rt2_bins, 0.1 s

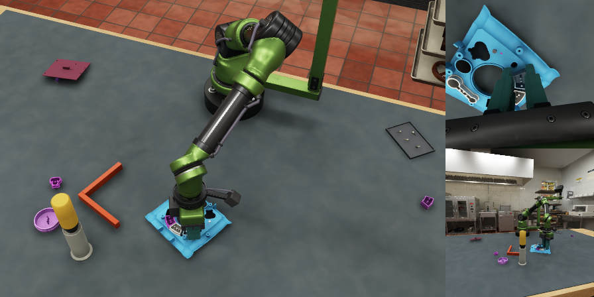R 454 65 30, -1 0 -100, 90 44 0, 19. Camera 990 333 993, -61 -23 -76, -35 94 0

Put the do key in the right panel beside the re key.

0 128 128 128 128 129 128 162
